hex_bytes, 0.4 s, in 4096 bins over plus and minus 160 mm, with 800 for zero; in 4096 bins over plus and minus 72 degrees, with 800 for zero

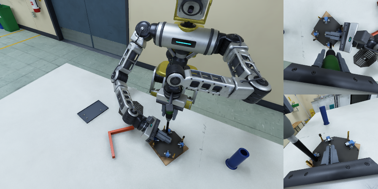R 147 622 363, 86 38 -35, -37 0 -93, 2. L 139 503 414, 6 100 -2, -88 7 48, 36. Base. Camera 658, 3 68 73, 100 -4 0

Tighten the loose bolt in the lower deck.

7C97FD80A800800800F427FA7FC7BD800800800C24800800800
